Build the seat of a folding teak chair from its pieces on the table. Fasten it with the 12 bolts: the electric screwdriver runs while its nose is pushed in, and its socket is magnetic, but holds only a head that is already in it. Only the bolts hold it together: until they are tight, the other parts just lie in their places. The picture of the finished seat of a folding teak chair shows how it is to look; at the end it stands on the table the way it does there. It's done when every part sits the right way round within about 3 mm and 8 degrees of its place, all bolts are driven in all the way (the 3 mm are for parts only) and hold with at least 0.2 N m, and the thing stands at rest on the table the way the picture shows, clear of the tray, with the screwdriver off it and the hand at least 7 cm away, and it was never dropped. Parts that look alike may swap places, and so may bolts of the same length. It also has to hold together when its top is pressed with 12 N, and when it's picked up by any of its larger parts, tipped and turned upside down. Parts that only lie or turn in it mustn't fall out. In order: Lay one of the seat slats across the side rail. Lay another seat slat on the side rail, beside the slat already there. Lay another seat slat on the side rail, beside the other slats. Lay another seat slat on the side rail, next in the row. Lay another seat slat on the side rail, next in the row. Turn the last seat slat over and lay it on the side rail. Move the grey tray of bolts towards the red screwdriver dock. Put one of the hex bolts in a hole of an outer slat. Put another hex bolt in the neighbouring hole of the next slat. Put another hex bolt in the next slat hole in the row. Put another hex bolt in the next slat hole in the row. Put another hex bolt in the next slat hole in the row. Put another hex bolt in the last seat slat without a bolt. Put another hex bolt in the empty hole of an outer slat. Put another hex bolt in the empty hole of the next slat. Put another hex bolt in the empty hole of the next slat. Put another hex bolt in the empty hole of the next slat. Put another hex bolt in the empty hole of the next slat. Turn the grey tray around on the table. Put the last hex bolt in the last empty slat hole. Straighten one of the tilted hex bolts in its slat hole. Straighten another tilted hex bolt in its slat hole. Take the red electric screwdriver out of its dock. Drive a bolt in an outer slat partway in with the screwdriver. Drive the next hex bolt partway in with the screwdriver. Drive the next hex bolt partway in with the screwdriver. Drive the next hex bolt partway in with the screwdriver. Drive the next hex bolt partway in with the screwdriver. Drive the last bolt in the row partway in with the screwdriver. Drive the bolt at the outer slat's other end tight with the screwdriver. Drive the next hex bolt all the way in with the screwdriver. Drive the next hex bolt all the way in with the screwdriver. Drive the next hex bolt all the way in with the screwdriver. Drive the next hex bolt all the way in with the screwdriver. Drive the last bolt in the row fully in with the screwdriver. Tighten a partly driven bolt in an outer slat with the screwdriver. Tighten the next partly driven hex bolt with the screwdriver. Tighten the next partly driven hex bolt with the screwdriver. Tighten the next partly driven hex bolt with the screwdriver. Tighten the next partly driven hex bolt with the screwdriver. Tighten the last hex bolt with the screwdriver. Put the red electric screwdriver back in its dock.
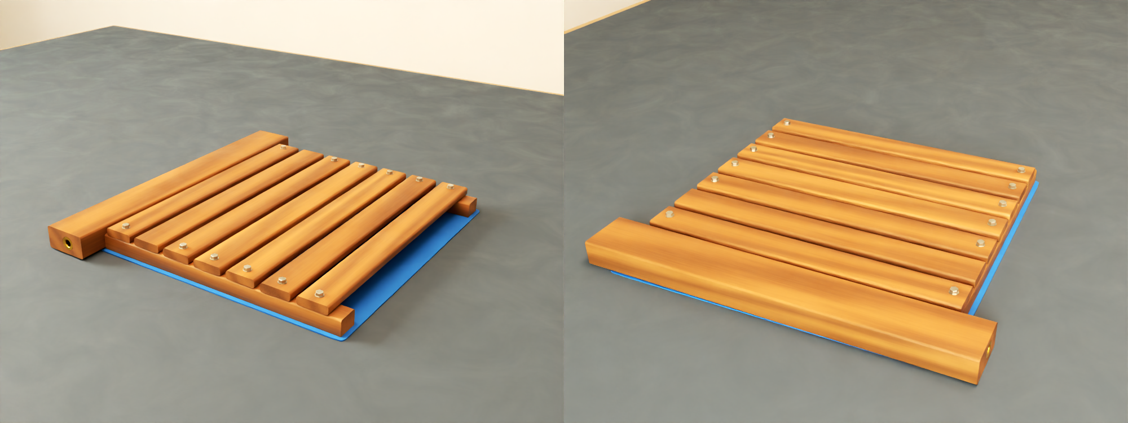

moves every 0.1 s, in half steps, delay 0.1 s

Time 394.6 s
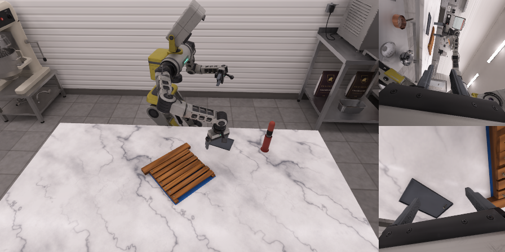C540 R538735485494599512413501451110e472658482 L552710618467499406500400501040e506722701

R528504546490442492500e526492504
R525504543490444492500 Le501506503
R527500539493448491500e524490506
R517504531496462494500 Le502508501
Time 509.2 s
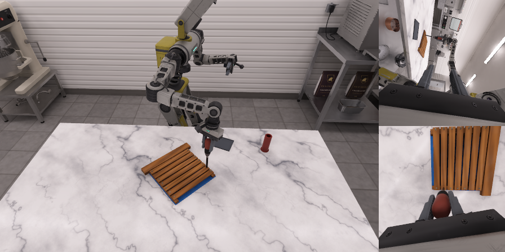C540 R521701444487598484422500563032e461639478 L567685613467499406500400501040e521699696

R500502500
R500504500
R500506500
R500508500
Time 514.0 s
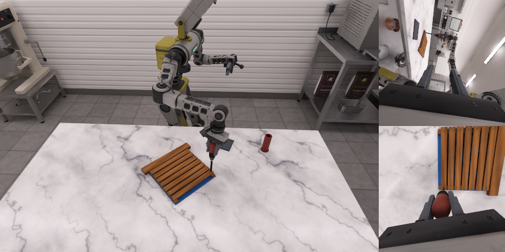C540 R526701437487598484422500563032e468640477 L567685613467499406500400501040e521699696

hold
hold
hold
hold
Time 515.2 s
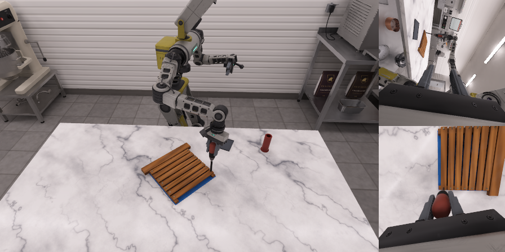C540 R526702437487598484422500563032e468640477 L567685613467499406500400501040e521699696

hold
hold
R500508500
hold
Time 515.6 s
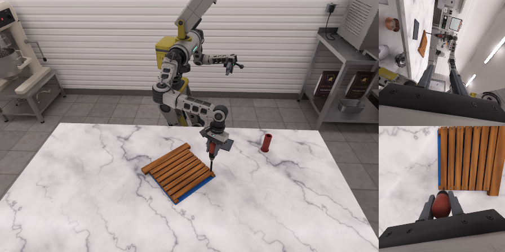C540 R526702437487598484422500563032e468640477 L567685613467499406500400501040e521699696

hold
R500508500
R498510499
hold
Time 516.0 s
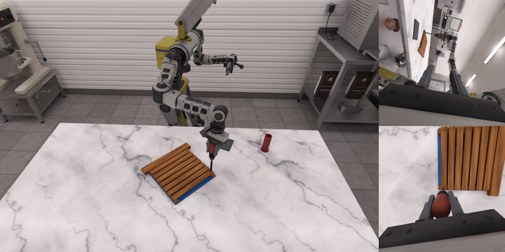C540 R526702437487598484422500563032e468640477 L567685613467499406500400501040e521699696

hold
hold
R500508500
hold
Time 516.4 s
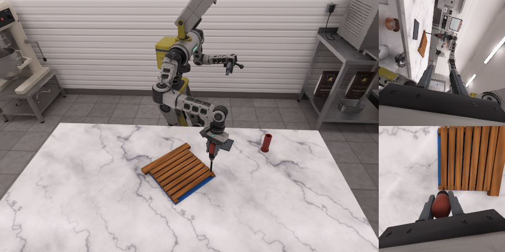C540 R526702437487598484422500563032e468640477 L567685613467499406500400501040e521699696

hold
hold
hold
hold
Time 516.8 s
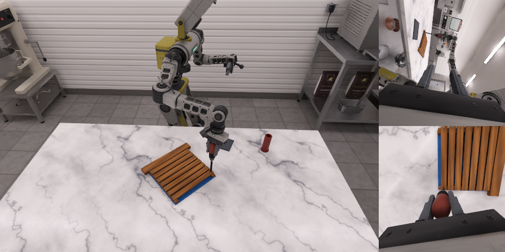C540 R526702437487598484422500563032e468640477 L567685613467499406500400501040e521699696

hold
hold
R500502500
R500488500
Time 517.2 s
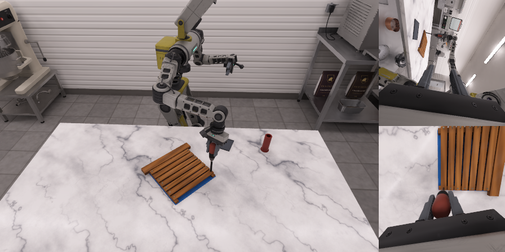C540 R526702437487598484422500563032e468640477 L567685613467499406500400501040e521699696

R494474498
R483464489
R467468475
R444486457
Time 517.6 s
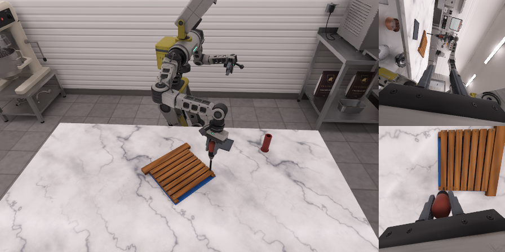C540 R524698436487598484422500563032e467640477 L567685613467499406500400501040e521699696

R430496445
R425498441
R425498441
R423498440
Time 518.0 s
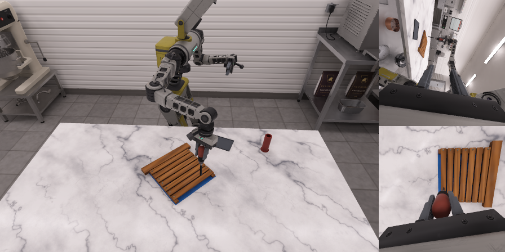C540 R510696425487598484422500563032e460638478 L567685613467499406500400501040e521699696

R423496440
R424496438
R428498440
R433500448
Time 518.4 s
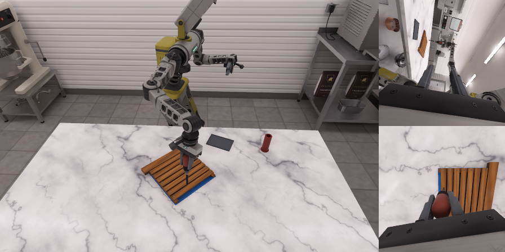C540 R493696412487598484422500563032e458638479 L567685613467499406500400501040e521699696

R443500459
R460504471
R480508481
R493512491
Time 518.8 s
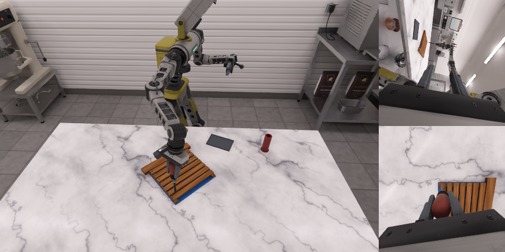C540 R480697402487598484422500563032e461639478 L567685613467499406500400501040e521699696

R497512497
hold
hold
hold
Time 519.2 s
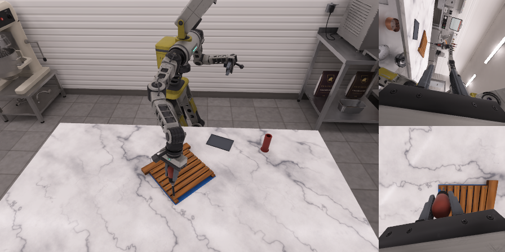C540 R479699401487598484422500563032e462639477 L567685613467499406500400501040e521699696

hold
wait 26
R500504500
R500508500
R500510500
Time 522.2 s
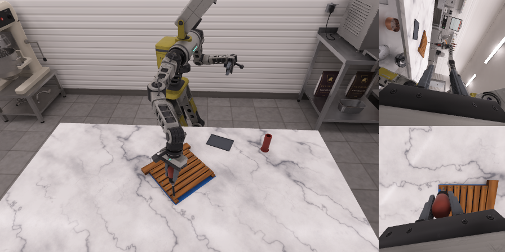C540 R479699401487598484422500563032e463639477 L567685613467499406500400501040e521699696

R499508502
R499504502
R498502499
R499502497
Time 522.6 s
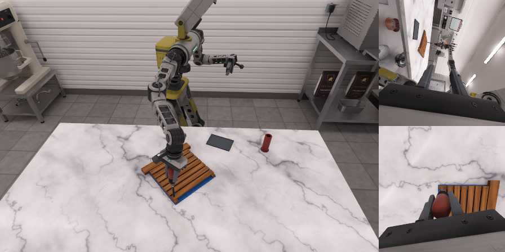C540 R479701401487598484422500563032e463640477 L567685613467499406500400501040e521699696

hold
hold
hold
hold
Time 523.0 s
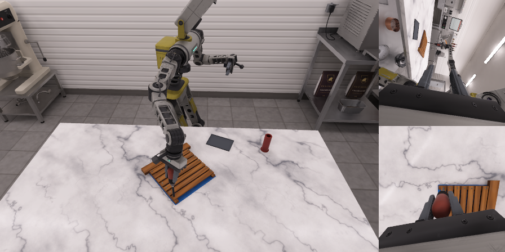C540 R479701401487598484422500563032e463640477 L567685613467499406500400501040e521699696

hold
hold
R501502498
R502502496
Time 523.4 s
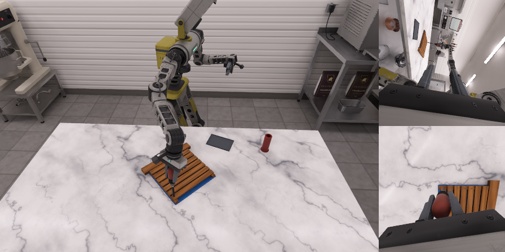C540 R479701401487598484422500563032e463640477 L567685613467499406500400501040e521699696

hold
hold
hold
hold
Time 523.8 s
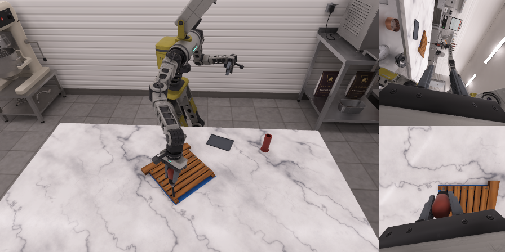C540 R479701400487598484422500563032e464640477 L567685613467499406500400501040e521699696

hold
hold
R498502499
R498506499
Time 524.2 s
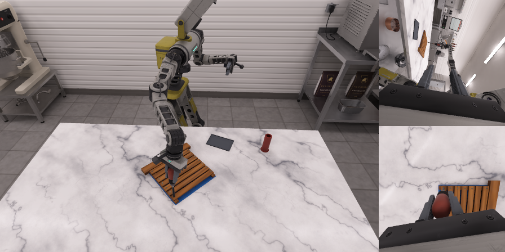C540 R479701400487598484422500563032e464640477 L567685613467499406500400501040e521699696

hold
R500506500
hold
R501506498
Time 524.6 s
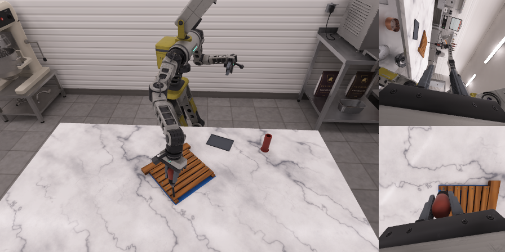C540 R479702400487598484422500563032e464640477 L567685613467499406500400501040e521699696

hold
R500508500
hold
hold
